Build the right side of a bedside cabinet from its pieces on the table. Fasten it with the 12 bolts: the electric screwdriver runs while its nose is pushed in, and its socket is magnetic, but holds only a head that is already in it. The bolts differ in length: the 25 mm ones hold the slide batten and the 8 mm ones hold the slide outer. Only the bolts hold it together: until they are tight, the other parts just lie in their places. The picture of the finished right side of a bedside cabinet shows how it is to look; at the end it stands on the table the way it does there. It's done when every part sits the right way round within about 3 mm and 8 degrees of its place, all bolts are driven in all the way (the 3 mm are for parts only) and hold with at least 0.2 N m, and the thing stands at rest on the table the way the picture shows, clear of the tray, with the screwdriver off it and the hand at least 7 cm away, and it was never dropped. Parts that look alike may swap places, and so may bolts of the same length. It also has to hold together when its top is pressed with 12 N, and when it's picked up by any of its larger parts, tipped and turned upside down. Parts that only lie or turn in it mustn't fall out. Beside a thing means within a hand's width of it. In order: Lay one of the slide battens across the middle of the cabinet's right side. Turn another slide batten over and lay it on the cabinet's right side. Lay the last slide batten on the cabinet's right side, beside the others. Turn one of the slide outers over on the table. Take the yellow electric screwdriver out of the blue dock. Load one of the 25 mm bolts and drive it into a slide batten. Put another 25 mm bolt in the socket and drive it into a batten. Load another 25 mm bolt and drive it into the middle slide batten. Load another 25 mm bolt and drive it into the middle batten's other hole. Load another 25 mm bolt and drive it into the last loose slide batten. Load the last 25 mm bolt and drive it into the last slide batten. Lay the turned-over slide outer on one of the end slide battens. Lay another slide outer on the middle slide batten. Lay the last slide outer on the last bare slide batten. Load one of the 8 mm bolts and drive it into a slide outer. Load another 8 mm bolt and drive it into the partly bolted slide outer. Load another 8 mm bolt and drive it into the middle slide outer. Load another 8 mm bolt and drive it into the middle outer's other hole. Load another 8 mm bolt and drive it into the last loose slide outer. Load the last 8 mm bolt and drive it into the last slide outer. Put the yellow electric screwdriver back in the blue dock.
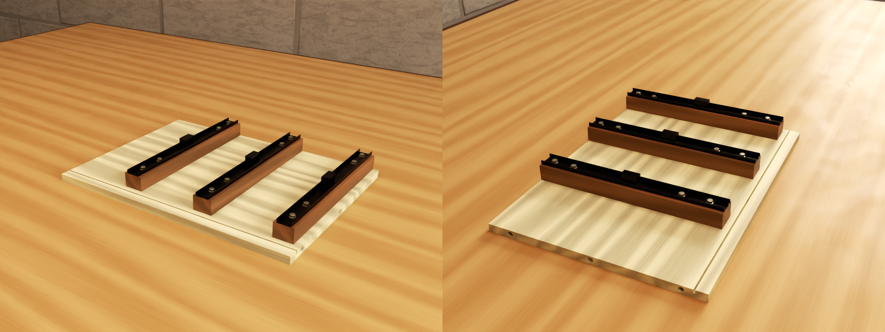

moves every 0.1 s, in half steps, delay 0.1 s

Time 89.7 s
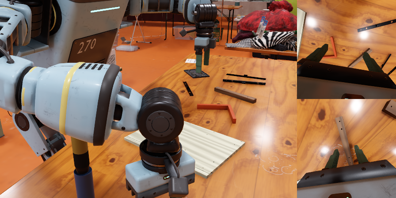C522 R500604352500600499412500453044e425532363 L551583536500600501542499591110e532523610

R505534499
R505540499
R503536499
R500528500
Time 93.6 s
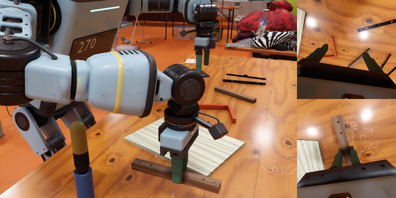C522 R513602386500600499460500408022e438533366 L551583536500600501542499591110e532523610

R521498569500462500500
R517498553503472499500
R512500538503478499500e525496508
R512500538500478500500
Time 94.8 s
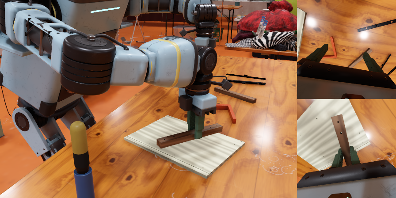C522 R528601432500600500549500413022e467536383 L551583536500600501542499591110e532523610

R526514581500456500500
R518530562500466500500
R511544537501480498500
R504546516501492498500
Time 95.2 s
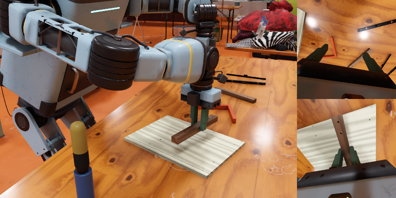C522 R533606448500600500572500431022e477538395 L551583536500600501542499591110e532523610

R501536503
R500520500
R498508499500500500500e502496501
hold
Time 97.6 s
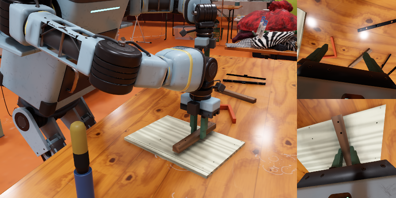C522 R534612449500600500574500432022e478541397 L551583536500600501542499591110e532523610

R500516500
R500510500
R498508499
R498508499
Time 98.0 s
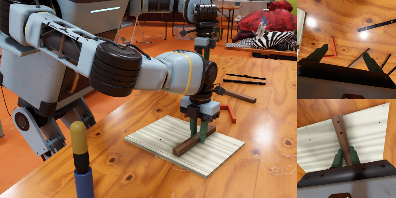C522 R534615449500600500574500432022e478543398 L551583536500600501542499591110e532523610

hold
R498506499
hold
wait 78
R498506499501500503521 L500500500500500500460
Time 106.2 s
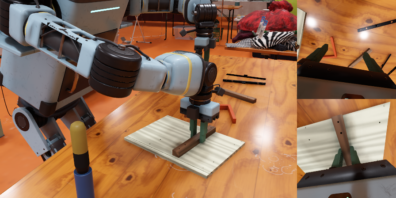C522 R533616449501600500574500432022e478543398 L551583536500600501542499591110e532523610

L505504503500490500460
R500502500500500500500 L512508507500474500460
R502488501 L519514511500458500463
R501474498 L524518514500446500500
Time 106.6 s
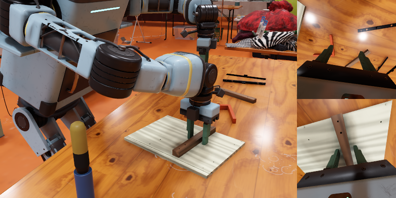C522 R533616449500600501574501432043e478544398 L553584537500600501530499596073e531523611

R499454497 L527520517500438500500
R496440495 L527520517500434500500
R484434481 L527518517500434500500
R468434464 L530518516499436497500
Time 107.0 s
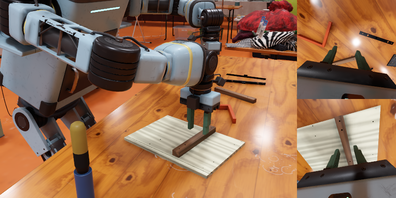C522 R532604447500600500574500432043e477537394 L560588541499600501477499597057e530525612

R455440447 L525516513499446497500e499498502
R447446437 L520514510500456500500
R443446435 L518510509500462500500
R442444437 L515512509500464500500
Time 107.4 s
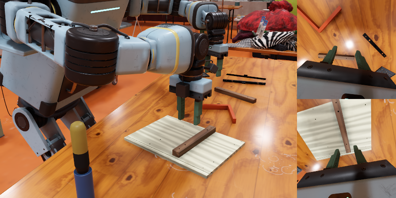C522 R522593436501600500574500432043e469532384 L564591543500600500446500584057e530525612

R442444434 L519516511500456500500
R442446434e428464452 L522518513500446500500
R443448435499500502500 L525520513500440500500
R445448436 L527518514501442498500
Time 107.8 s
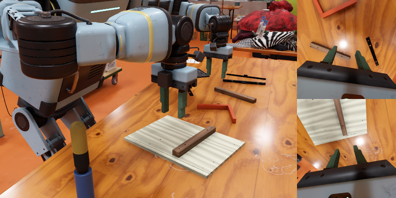C522 R510580422501600500574500432043e453525372 L568595546499600500420499560057e530527612

R446448435 L522516513501452498500
R446446435 L514510511500464500500
R446448435 L514510511500464500500
R447450437 L521514512498456499500
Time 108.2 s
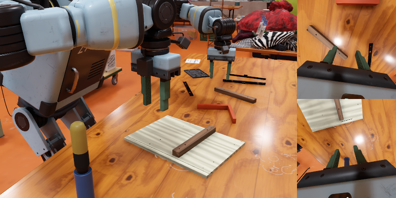C522 R498568408500600500574500432043e436520365 L573598548499600500404499529057e531528611

R455456447 L525518513498446499500
R465464458 L528520515500438500500
R478476470 L530520516500436500500e506502490
R486484480 L529520518500436500500
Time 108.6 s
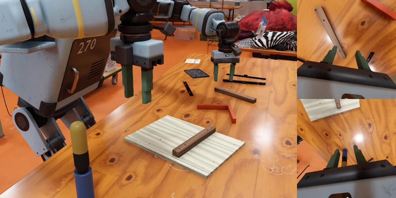C522 R488559396500600500574500432043e420516362 L579602552499600500402499481057e531530610

R495492490 L527518517501440498500
R498500496 L526518516500442500500
L522510511500456500500
L514508508500472500500
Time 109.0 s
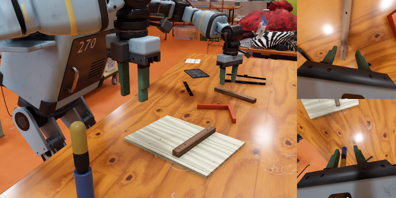C522 R487558395500600500574500432043e419516362 L584605555499600499416499445057e532531609

L507504504501486498500
hold
L500500500500500500500
hold
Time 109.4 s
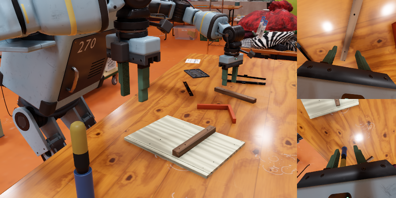C522 R487558395500600500574500432043e419516362 L585606556500600500422500438057e532531608

hold
hold
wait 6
L500500500500500500486
L500508500
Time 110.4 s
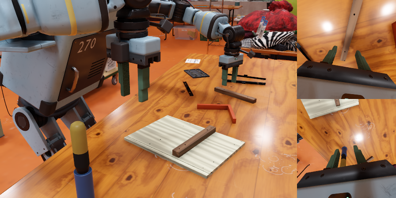C522 R487558395500600500574500432043e419516362 L586606556500600500422500438049e532531608

L500522500
L500532500
L500534500
L500532500
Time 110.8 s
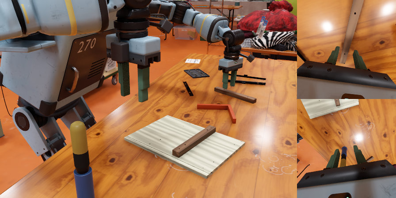C522 R487558395500600500574500432043e419516362 L585611556500600500422500438043e533533607

L500530500
L500526500
L500520500
L501512498
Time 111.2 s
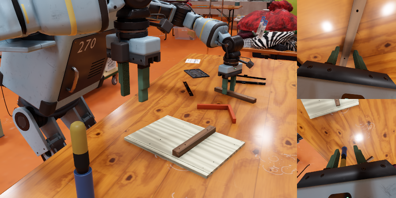C522 R487558395500600500574500432043e419516362 L586618556500600500422500438043e533536606

hold
L500502500
L500500500500500500460
L500500500500500500460
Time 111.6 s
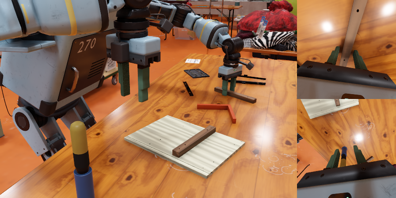C522 R487558395500600500574500432043e419516362 L586618556500600500422500438043e533536605

L500500500500500500462
hold
hold
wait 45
R500500500500500500508 L500498500
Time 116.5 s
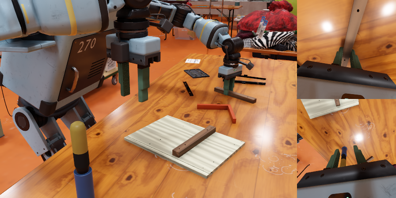C522 R487558395500600500574500432043e419516362 L586618556500600500422500438022e533536605

R502492504503508499500 L500488500
R506482509507520500500 L500470500
R510468518513534498500 L499446497e499474513
R513456524517548499500e506484501 L495426492496500502500
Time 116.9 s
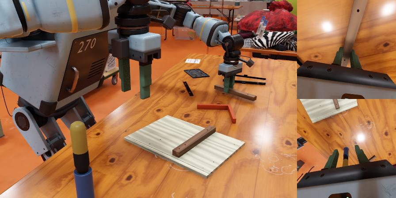C522 R488556397500600504566503425051e420515362 L585614556500600500422500438022e533535606

R516450528521556501500 L477426468486496508500
R516448531523560500500 L459434440476492513500
R518454532524562503500 L443454421469490521500
R520452529524562503500 L440456410465488523500
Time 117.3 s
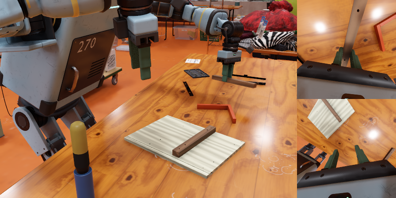C522 R492544404506598520524518405051e421512362 L578598544491598484426483435022e532529609

R520460529525560506500 L437464408462488524500
R520466529525556508500e503488502 L437466408460488523500
R516474524521544508500 L434466409462488524500
R510482518517534506500 L432462408462488524500
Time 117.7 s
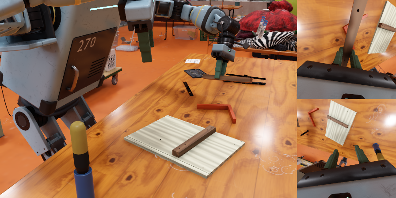C522 R496535410513593533484535408051e422509363 L564590524478587457437453438022e531530610

R509488517516532508500 L430466411463488527500
R510482518518536509500 L434460416462488524500
R514480523523542512500 L436460417463490527500
R516480528527550517500 L439460416463492527500
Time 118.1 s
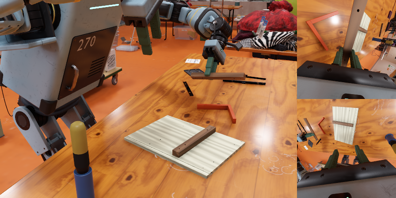C522 R498533413516590541460544419051e422509363 L550583508469570436451430448022e530533610

R517480529530552520500 L439460412465494528500
R517482526531550521500 L439458412465494528500e513534478
R513486522526542518500e496496500 L438456413464494529500
R509490517520530514500 L439454416465494530500
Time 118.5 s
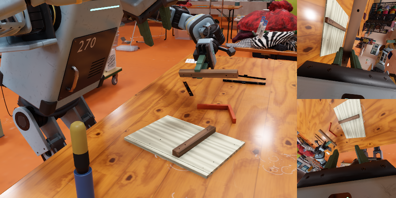C522 R502529419521581554426550455051e423510362 L535573487459539418473408470022e532541604

R510490518521528512500 L440454417465494528500
R511504521525532520500 L443468421467494527500
R514498523529538525500 L453468432472494523500
R516500528533542527500 L463474445479496520500
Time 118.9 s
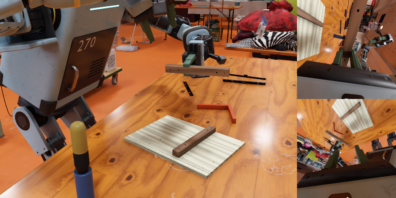C522 R505527424525574563412544484051e422510362 L523564470458510410493401492022e532553595

R517502529535542531500 L473484463485498514500
R517502526535540531500 L485490479490498508500
R515504521528532527500 L494496491
R510508518523524521500
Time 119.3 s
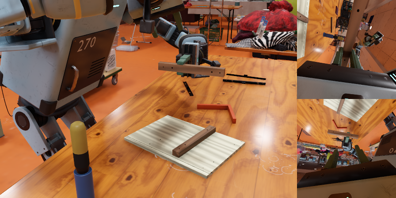C522 R508528429530564571405526516051e422511362 L519562465459500409500400500022e531559591

R510508518523522521500e498502499
R512510519528524524500
R514514523532528531500 L500500500
R515518525538530537500 L500498500498500499500
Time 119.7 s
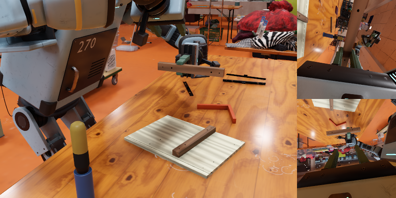C522 R511530434533554578408499539051e423513362 L519561464459500409500400500022e531560591

R515524525540528538500
R516526524538526537500
R515522518531520530500
R511520513523514523500
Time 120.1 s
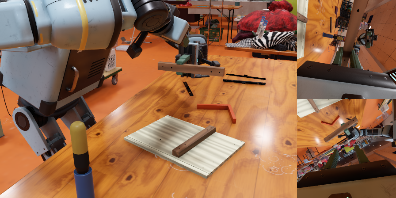C522 R514535439535542584421466550051e424517362 L519561464459500409500400500022e531560591

R509520512523512523500
R510522515526514527500
R513532522533516534500
R516540528540516543500
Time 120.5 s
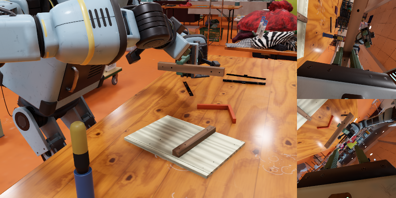C522 R516540442537532587435442549051e425520362 L519561464459500409500400500022e531560591

R518546528542516546500
R517550526544514547500
R515554525545512546500
R515554525545510546500
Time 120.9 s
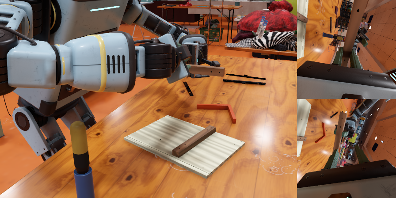C522 R520552449538514591470408527051e431532365 L519562464459500409500400500022e531560591

R515548521538508542500
R513540517532506536500
R509528512523504523500
R505518508515502514500
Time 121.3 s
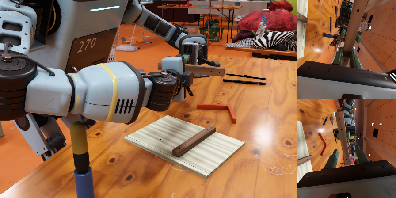C522 R523560452540503592495400505051e434540367 L519561464459500409500400500022e531560591

R502508504508502507500
hold
hold
hold
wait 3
